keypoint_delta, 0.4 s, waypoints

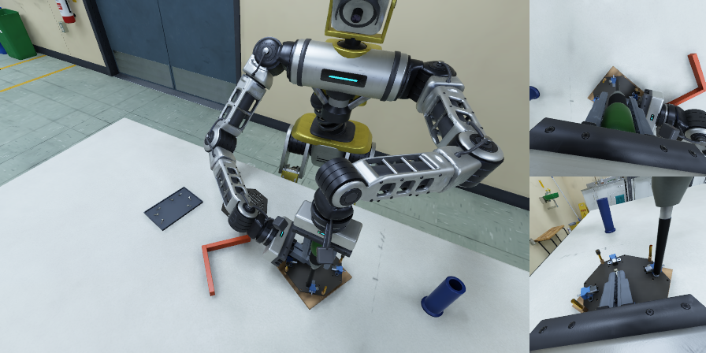R 145 622 364, 86 38 -35, -37 -1 -93, 3. L 126 501 302, -1 100 -2, -88 0 48, 36. Base. Camera 658, 3 68 73, 100 -4 0

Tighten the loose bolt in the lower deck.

R500503500502502504498502496 L489506501519501494502498504 B500500500
